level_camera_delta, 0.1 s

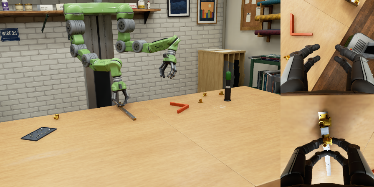R -139 449 1495, 11 99 -13, 93 -6 35, 17, tips 18 -16 146, 18 17 146, -18 6 142, -18 -6 142. L 169 311 1681, -27 91 -33, -78 0 63, 40, tips 18 28 146, 18 -28 146, -18 -28 146, -18 28 146. Base. Camera 1242, -1 25 97, 100 5 0

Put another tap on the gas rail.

R499502501500500500485t500515493i500476490m500490495r500511494 L500500500500500500501t500500500i500500500m500500500r500500500 B500500500
